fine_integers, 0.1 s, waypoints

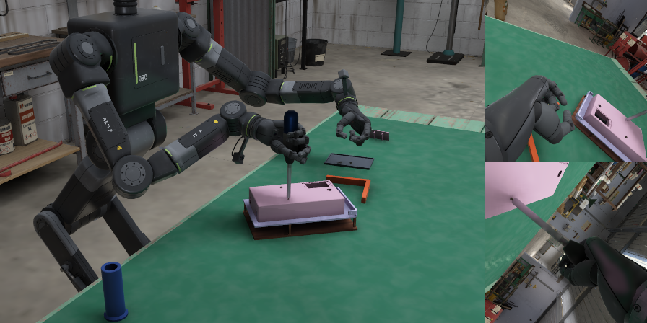R 563 -88 221, 71 -70 -8, 69 71 -16, 0, tips 17 50 122, 23 58 125, 6 50 124, -10 38 74, -22 36 72. L 565 253 155, -10 -88 -47, -99 5 12, 2, tips 17 -34 106, 18 -60 108, 7 -43 74, -10 -40 66, -21 -39 60. Base. Camera 1086 -1271 719, -46 81 -37, 87 49 -1
56340,-8829,22132,5204,16216,-7133,0,1702,4970,12234,2341,5821,12482,631,4994,12410,-968,3763,7442,-2247,3592,7225,56517,25314,15456,15475,-15122,7978,230,1736,-3423,10599,1805,-5995,10804,657,-4311,7443,-969,-3985,6573,-2139,-3872,5975,0,0,0

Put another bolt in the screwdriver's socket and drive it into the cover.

56347,-8881,21771,5205,16328,-7152,35,1501,5855,11843,2197,5205,12181,565,4638,12176,-1010,4122,6567,-2127,3909,5936,56552,25264,15479,15476,-15120,7975,218,1740,-3431,10598,1794,-5964,10798,646,-4361,7409,-972,-3976,6570,-2122,-3869,5977,26,-51,-4
